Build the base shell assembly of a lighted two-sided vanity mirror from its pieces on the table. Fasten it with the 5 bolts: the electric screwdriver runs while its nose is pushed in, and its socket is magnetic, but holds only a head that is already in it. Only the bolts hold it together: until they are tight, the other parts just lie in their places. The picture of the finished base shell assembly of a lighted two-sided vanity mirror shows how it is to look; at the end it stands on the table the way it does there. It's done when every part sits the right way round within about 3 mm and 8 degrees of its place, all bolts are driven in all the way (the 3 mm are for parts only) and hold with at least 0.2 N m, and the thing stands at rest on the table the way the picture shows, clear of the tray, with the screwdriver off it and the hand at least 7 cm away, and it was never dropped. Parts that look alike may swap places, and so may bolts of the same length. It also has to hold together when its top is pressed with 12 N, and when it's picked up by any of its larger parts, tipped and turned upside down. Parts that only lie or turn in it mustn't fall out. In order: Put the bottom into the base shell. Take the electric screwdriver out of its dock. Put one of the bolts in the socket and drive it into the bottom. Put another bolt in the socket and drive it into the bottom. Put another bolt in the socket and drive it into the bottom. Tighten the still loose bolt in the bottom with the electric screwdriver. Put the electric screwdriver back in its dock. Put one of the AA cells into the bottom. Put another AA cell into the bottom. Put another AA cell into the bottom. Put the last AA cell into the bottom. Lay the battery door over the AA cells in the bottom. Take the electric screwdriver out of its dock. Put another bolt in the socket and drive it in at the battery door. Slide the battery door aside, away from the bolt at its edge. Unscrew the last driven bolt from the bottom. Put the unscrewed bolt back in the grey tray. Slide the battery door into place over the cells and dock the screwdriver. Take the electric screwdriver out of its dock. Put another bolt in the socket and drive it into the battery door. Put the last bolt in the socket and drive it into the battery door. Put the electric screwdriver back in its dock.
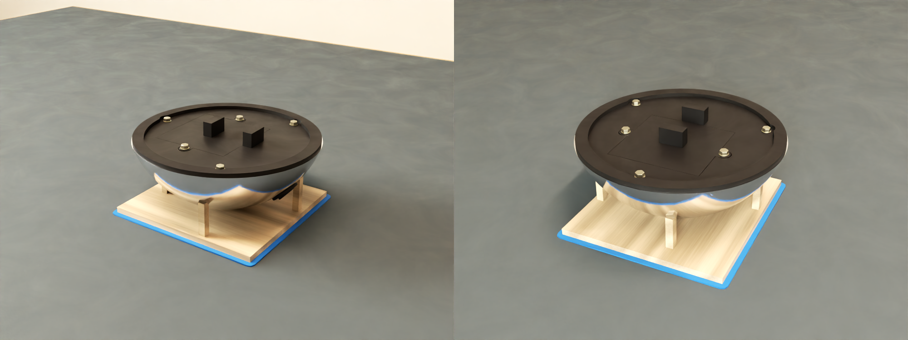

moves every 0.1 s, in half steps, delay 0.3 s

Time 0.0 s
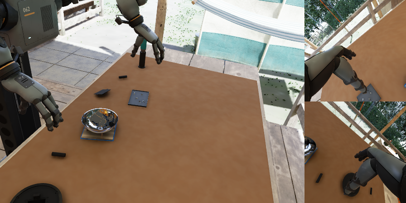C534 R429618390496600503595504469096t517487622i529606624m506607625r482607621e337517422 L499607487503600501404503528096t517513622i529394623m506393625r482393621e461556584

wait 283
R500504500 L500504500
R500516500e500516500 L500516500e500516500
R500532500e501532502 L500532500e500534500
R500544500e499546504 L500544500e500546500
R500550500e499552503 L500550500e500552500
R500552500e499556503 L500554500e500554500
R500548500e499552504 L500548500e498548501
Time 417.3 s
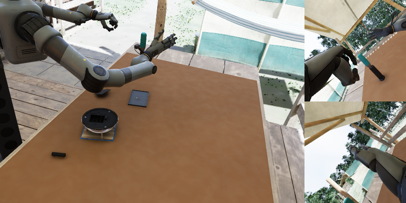C534 R517613576487470595597479507047t571587586i534646593m506657597r478648593e452623458 L452628627568573495429567520001t517466608i525441609m506456575r487460567e316607646

R503502467500506500500 L515498476500504500500 B500500425
R501498472 L510498480500504500500 B500500421
R498498477500504500500 L507500483500504500500 B500500419
R496498482 L505498485 B500500417
R497500486 L504498488500502500500 B500500416
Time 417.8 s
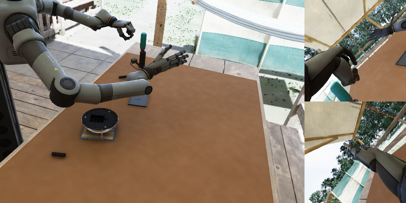C534 R526613515519470594594478474047t571587586i534646593m506657597r478648593e423621423 L482628585563573473439567542001t517466608i525441609m506456575r487460567e364608647

R499498490502502499500 L502500493 B500500416
R499500496 B500500416
B500500417
R500498506500498500500 L499498504 B500500421
R504500511 L499498509 B500500425
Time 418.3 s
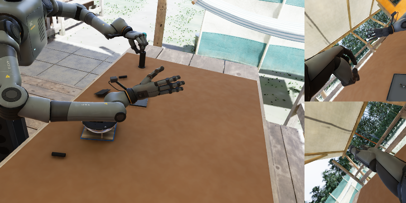C534 R517613461546470584582479447047t571587586i534646593m506657597r478648593e395621405 L495628542551573456454567558001t517466608i525441609m506456575r487460567e397608637

R508498516500498500500 L499498515499498498500 B500500428
R510500517500496500500 L500500519500496500500 B500500433
R514500521500496500500 L502502523500496500500 B500500438
R516500522500496500500 L504500524500496500500 B500500444
R521498522500496500500 L505500526500494500500 B500500451
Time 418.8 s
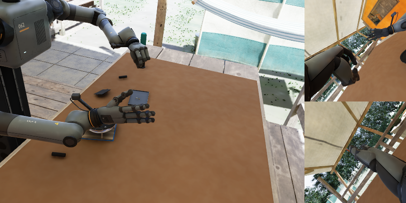C534 R494613416568470567564479426047t571587586i534646593m506657597r478648593e361622396 L495627499537573443473568569001t517466608i525441609m506456575r487460567e428607618

R524498525500494500500 L506498530500494500500 B500500458
R528500530500494500500 L510500533500494500500 B500500465
R529500532500494500500 L512500534500494500500 B500500474
R530500532498494501500 L511500536500492500500 B500500482
R533500533498492501500 L512500538500492500500 B500500490
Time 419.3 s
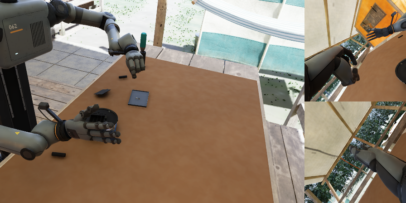C534 R475613393577469556552479417047t571587586i534646593m506657597r478648593e341622396 L490628475527573438484567572001t517466608i525441609m506456575r487460567e443607604

R532498531500492500500 L512500538500494500500
R529500528501494502500 L510500533500494500500
R520500520501496502500 L506502523
R511500513 L503500514500498500500
hold
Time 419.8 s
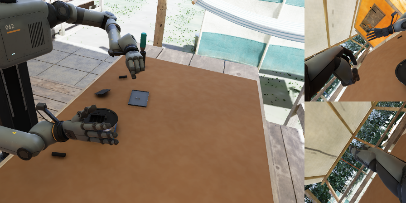C534 R476613394577469556552478417047t571587586i534646593m506657597r478648593e342623397 L490627476528573438484567572001t517466608i525441609m506456575r487460567e443606604

L500500500
hold
hold
hold
hold
hold
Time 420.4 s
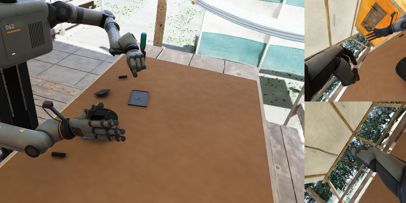C534 R479613397576470558554479418047t571587586i534646593m506657597r478648593e344624397 L491628479529573439483567572001t517466608i525441609m506456575r487460567e441606607

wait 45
Rt503495504i500497504m500497503
Rt505471519i498487514m500475521r501487513
Rt489438534i497473524m500423524r505446527
Rt453414533i496466525m500397489r509406506
Rt448429519m500419457r507412464
Rt460458503i498484508m500464454r504448448
Rt483481496
Rt490492497
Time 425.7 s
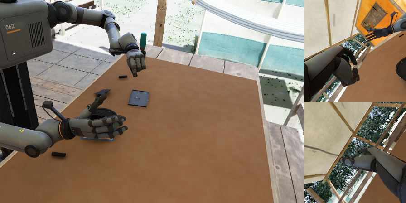C534 R479613397576470558554479418053t562531620i531621616m506580621r483592620e344624397 L491628479529573439483567572001t517466608i525441609m506456575r487460567e441606607

Rr500500496
hold
hold
hold
hold
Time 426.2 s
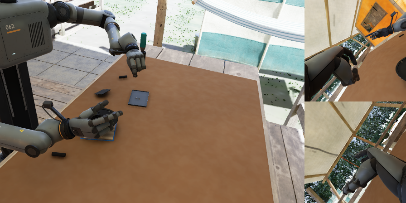C534 R479613397576470558554479418071t518487622i529606623m506544575r487540568e344624397 L491628479529573439483567572001t517466608i525441609m506456575r487460567e441606607

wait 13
R496492501501498504500
R490486501503498509500
R485488505506496517500
R484496508509494524500
R484502514513492529500
R485506518511492532500
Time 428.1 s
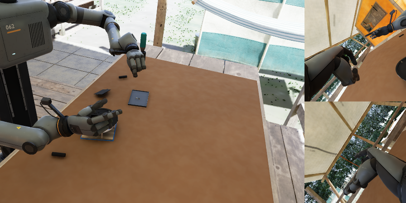C534 R477611398577474558557485419071t517487622i529606624m506544575r487540567e341621396 L491628479529573439483567572001t517466608i525441609m506456575r487460567e441606607

R487510522510492535500
R486512526510492535500
R487514530510492535500
R488514532509492537500t500503501i500497501
R485516531509494537500t500500501i500499500
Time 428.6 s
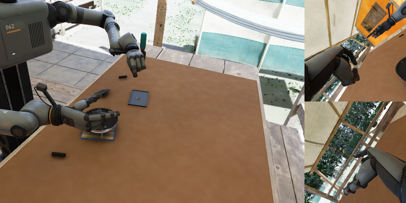C534 R474614402578489562562509422071t517487622i529606624m506544575r487540567e334613392 L491628479529573439483567572001t517466608i525441609m506456575r487460567e441606607

R483518529507494538500t500503501i500497501e499434490
R478520529505494538500t500501500i500499500
R474520522505494538500t500503501i500496501
R469524520505494538500t500504501i500495501
R468522518503496537500t499510503i499490502m500500498r500500499
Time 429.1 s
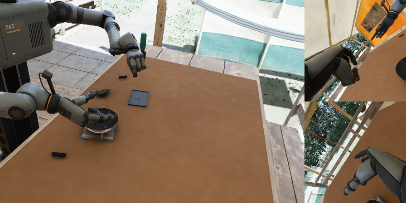C534 R470620410574510566559536428069t517488622i529603624m506544575r487540567e332598389 L491628479529573439483567572001t517466608i525441609m506456575r487460567e441606607

R465524515501496538500t500521504i499480503m500500497r500500497
R464526513499496539500t500524504i498477502m500500497
R462526512497498539500t501529501i498473499m500500497r500500497
R461526510496500537500i499481498m500500497r500500497
R458528508494500538500t501516498i499487497m500500497r500500497
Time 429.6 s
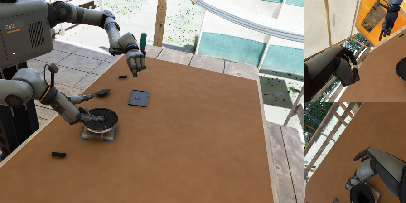C534 R460629415562536569542559431039t517508627i527582628m506544573r487540564e331588388 L491628479529573439483567572001t517466608i525441609m506456575r487460567e441606607

R458528507494498538500t501509495i500493496m500500497r500500497
R457528505492500537500t501507496i500495497m500500497r500500497
R456532503490500538500i500498498m500500497
R456532501487500536500t500503497i500497497m500500497r500501497
R453532500486502537500t500501498i500499497m500500497
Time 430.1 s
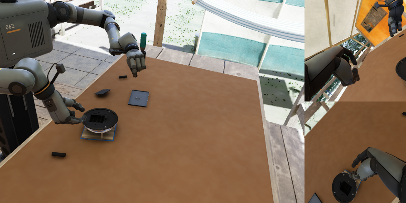C534 R449637417548557567522566428003t518533624i525560623m506544568r487540560e332585388 L491628479529573439483567572001t517466608i525441609m506456575r487460567e441606607

R453532498485502535500t500501499i500499498m500500497r500501498
R454534495482502534500t500499500i501502499m500500497r500501498
R452534492480502533500t500500499i500501499m500501498r500501499
R449536488478504533500t500503498i500498498r500501500
R448536487477504531500t498475501i502518499m500499512r500498511
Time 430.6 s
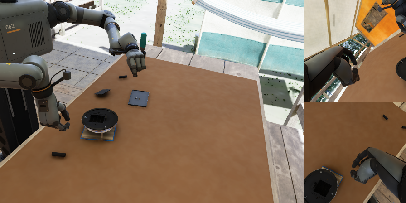C534 R435647416526577558500560420000t519536621i525558620m506544564r487542556e336584388 L491628479529573439483567572001t517466608i525441609m506456575r487460567e441606607

R449538488477504531500t498486492i501511493
R449538488475504530500t499492489
R450540490471504527500i500498492
R455540493471504525500
R461540497473504525500t500500497
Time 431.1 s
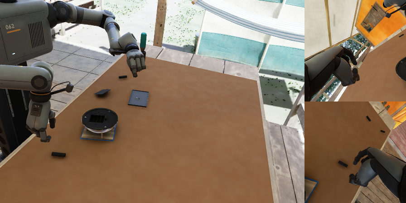C534 R419657411503592539481539410017t517523617i526569614m506543573r487540565e341585388 L491628479529573439483567572001t517466608i525441609m506456575r487460567e441606607

R468536499474504522500t500500498e540514505
R473532501476502517500e543506506
R478530504479502514500e541500509
R483528506483502510500e539502509
R487526505489502506500e530496506
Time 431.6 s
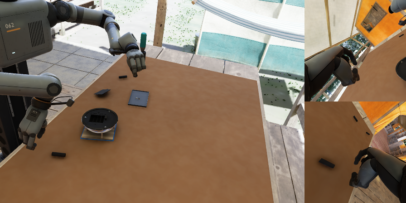C534 R408666409483597515472510404014t518525608i526567609m506544574r487540566e349589389 L491627479529573439483567572001t517466608i525441609m506456575r487460567e441605607

R488528502
R494514500
hold
hold
hold
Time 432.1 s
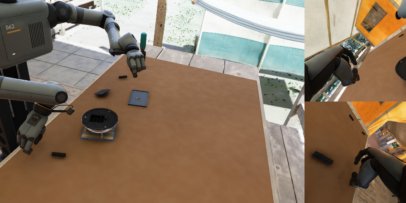C534 R403674409477597505471498404014t518525608i526567609m506544574r487540566e358589391 L491628479529573438482567572001t517466608i525441609m506456575r487460567e441606607

hold
hold
R500500500
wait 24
R515500499501500496500
R535502498500500489500
R552504496500500483500
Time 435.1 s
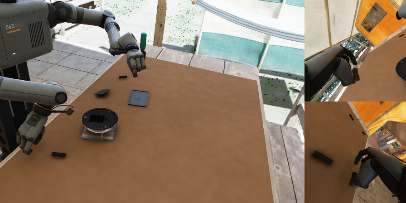C534 R403674409477597505471498404014t518525608i526567609m506544574r487540566e357589391 L491628479529573439483567572001t517466608i525441609m506456575r487460567e441606607

R560508496498500477500
R556512497498500477500
R546514498499500479500
R531514497500502481500
R518514498499500485500
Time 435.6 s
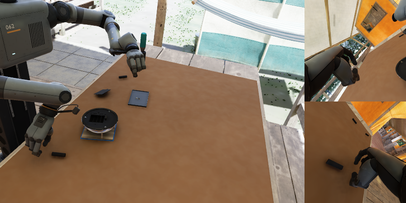C534 R415675409491599505471502404014t517525608i526567609m506544574r487540566e361591392 L491628479529573439482567572001t517466608i525441609m506456575r487460567e441606607

R508508499
R503504501499500498500
R500500500
hold
hold
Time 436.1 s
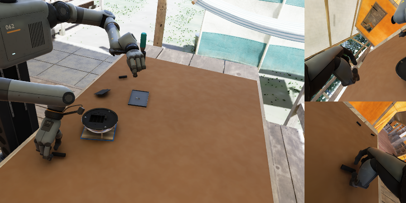C534 R422678408503600504471505404014t517525608i526567609m506544574r487540566e362592392 L491628479529573439483567572001t517466608i525441609m506456575r487460567e441606607

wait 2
R500502500
R500506500
R498510501
R498510501
R500508500
R500504500
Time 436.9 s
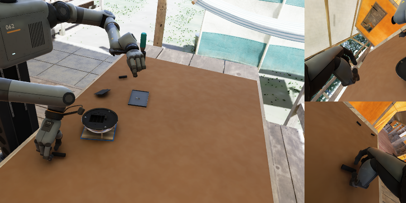C534 R422679408503600504471505404014t517525608i526567609m506544574r487540566e362593393 L491628479529573439483567572001t517466608i525441609m506456575r487460567e441606607

hold
R501500502
hold
R500500500
Rt500503500i500497500
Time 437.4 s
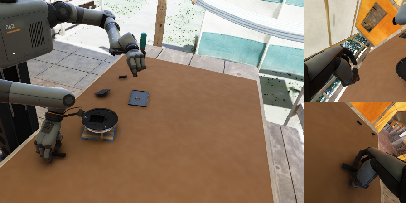C534 R422681408503600504471505404014t517525608i526567609m506544574r487540566e362594393 L491628479529573439483567572001t517466608i525441609m506456575r487460567e441606607

Rt500505500i500495500
hold
Ri500495500
Rt500502500i500495500
Ri500495500
Rt500502500i500495500
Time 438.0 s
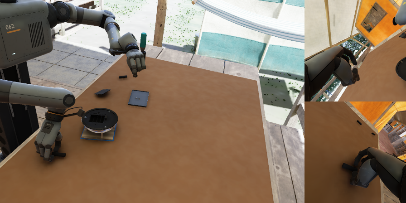C534 R422681408503600504471505404008t518529608i525563609m506544574r487540566e363594393 L491628479529573439483567572001t517466608i525441609m506456575r487460567e441606607

Rt500503500i500495500
Rt500501500i500501500
Rt500501499i500498499
Rt501503498i500496497m500500497r500500497
Rt500503498
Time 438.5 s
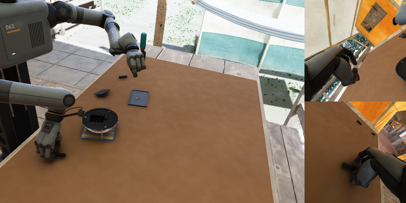C534 R422681408503600504471505404002t518531608i525557609m506544574r487540566e363594393 L491628479529573439483567572001t517466608i525441609m506456575r487460567e441606607

Rt500505498i499495497m500500497r500500497
Rm500500497r500500497
Rm500500497r500500497
Rm500500497r500500497
Rt501504499m500500497r500500497
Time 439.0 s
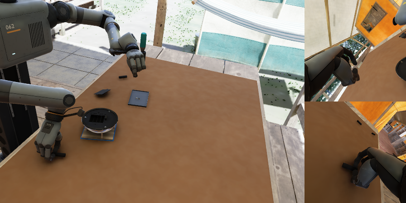C534 R422681408503600504471505404001t517532607i525556609m506544571r487540563e363594393 L491628479529573439483567572001t517466608i525441609m506456575r487460567e441606607

R500498500m500500497
R500490500m500500497r500501498
R500482500m500500497r500501498
R501470502m500501498
R504460505r500501499
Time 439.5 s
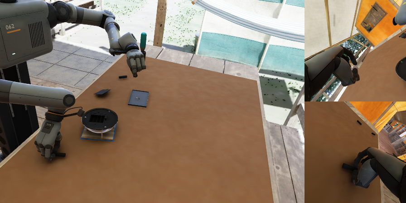C534 R422681409503600504471505404001t517532607i525556609m506544566r487540559e362593393 L491628479529573439483567572001t517466608i525441609m506456575r487460567e441606607

R506456511498492501500m500501499
R509456514498484501500r500501499
R513458519497474503500
R517462519495468504500
R518468521493466505500
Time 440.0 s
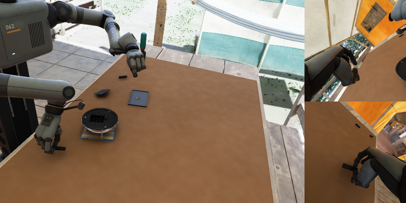C534 R423671410503600504475504403001t517532607i525556609m506545564r487542557e362588392 L491628479529573439483567572001t517466608i525441609m506456575r487460567e441606607

R521472522495466504500
R523476524495464504500
R523478524495464504500
R523480524495464504500
R525482523495464504500t502504499
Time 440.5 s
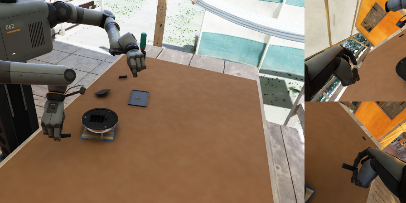C534 R428662415499600500501500400002t517532607i525556609m506545563r486542556e364583393 L491628479529573439483567572001t517466608i525441609m506456575r487460567e441606607

R528484524493464505500
R528486524495466504500
R530488523495466504500
R531490523495464504500
R531492523496464506500
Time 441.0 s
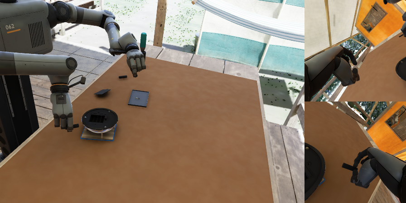C534 R436657422496600493535495407002t518532607i525556609m506545563r486542556e367579394 L491628479529573439483567572001t517466608i525441609m506456575r487460567e441606607

R532492525496464506500
R534494524495464504500
R537496525495464504500
R538498524496466506500
R540498522496466506500
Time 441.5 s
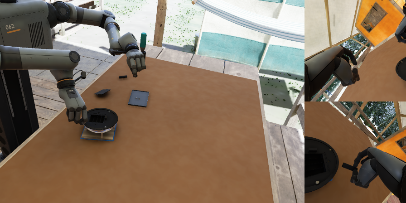C534 R445654429494599487564494424002t518532607i525556609m506545563r486542556e370577396 L491628479529573439483567572001t517466608i525441609m506456575r487460567e441606607

R540502522498464505500
R538504523498466505500
R535506520498470505500
R531508516499474503500
R526508512499478503500
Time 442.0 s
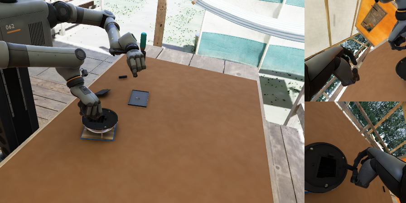C534 R455654437495598480586495450002t518532607i525556609m506545563r486542556e375576399 L491628479529573439482567572001t517466608i525441609m506456575r487460567e441606607

R519510510499482503500
R515510507501486502500t500504499
R510512505500492500500
R505508502500496500500
hold
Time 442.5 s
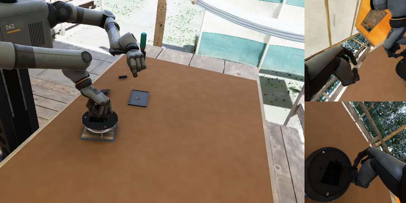C534 R463656441496597477596497471002t518532607i525556609m506545563r486542556e378577401 L491628479529573439482567572001t517466608i525441609m506456575r487460567e441606607

hold
Rt501504498
hold
hold
hold
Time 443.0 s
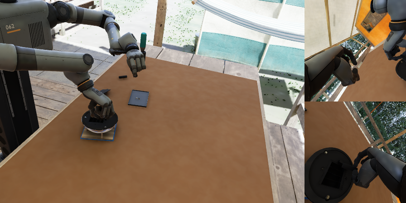C534 R465658442496597477597498475002t517532608i525556609m506545563r486542556e379578401 L491628479529573439483567572001t517466608i525441609m506456575r487460567e441606607

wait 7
R499500504
R498506511500502500500
R496512518497504499500
R495514521497506499500t501504499
R494514519497504499500
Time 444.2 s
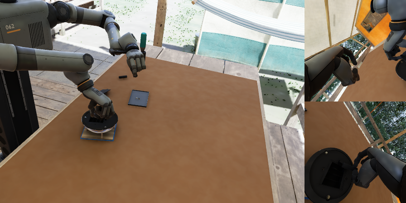C534 R465658443496597477597498475002t517532607i525556609m506545563r486542556e379578401 L491628479529573439483567572001t517466608i525441609m506456575r487460567e441606607

R497516514
R499516509
hold
R500502500
hold
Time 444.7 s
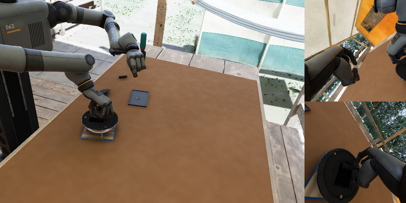C534 R464663447496597475596497472002t517532607i525556609m506545563r486542556e383581404 L491628479529573439483567572001t517466608i525441609m506456575r487460567e441606607

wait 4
R500502500
R500504500500502500500
R499506503
R499506503
R498506501
R500506500
